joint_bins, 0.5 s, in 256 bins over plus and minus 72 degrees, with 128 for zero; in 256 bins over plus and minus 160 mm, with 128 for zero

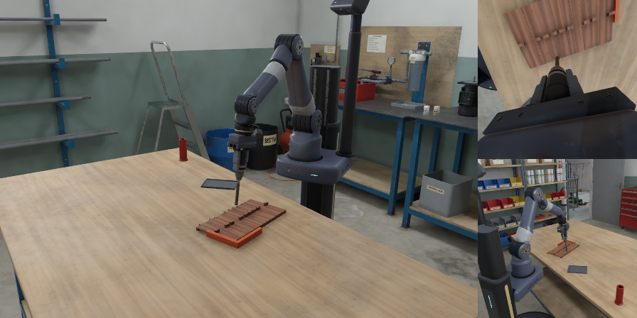R joints 9 34 86 -1 52 -89, 545 -76 169, 15 -3 -99, 98 -16 15, 36. Torso joints 466. Base. Camera 1839 624 660, -84 -46 -30, -48 88 0

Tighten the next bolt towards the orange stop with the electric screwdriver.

127 142 101 128 154 128 2 128 128 128 128
